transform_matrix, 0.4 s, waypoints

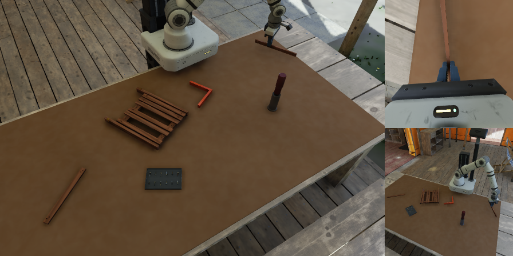R 262 492 821, -3 7 -100, 40 -91 -7, 7. Base. Camera 1200 -693 1849, -51 35 -78, 56 83 1
matrix: 0.917 0.397 -0.028 0.262 0.398 -0.915 0.067 0.492 0.001 -0.072 -0.997 0.821; gripper: 0.007
base: 0.000 0.000 0.000

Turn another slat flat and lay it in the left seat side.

matrix: 0.717 0.638 -0.279 0.350 0.697 -0.653 0.296 0.477 0.007 -0.407 -0.913 0.828; gripper: 0.000
